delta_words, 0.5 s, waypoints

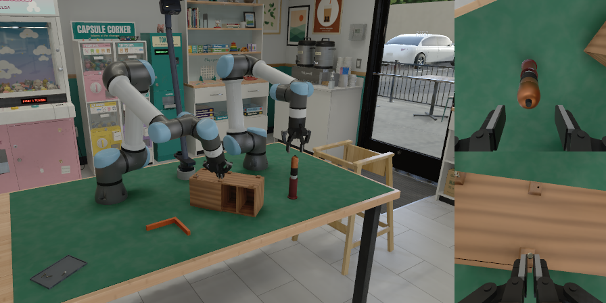R -28 577 1418, 16 85 49, 97 -4 -25, 6. L 314 509 1564, 0 100 0, -98 0 -19, 55. Camera 758, 0 32 95, 100 0 0

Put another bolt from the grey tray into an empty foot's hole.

R down 6 tipright 1 close 3 L right 0
